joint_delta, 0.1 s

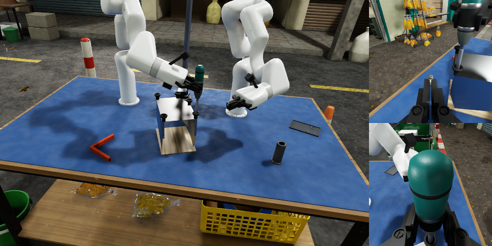R joints 44 5 -11 116 89 53 -115, 472 115 327, 0 94 -35, 100 0 0, 34. L joints 119 22 -145 158 98 87 -139, 457 270 251, 59 -79 -17, -80 -60 -1, 2. Camera 1356 196 705, -84 -11 -53, -15 99 4

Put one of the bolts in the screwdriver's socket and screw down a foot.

R499504501504510501487490 L500500500500500500500499
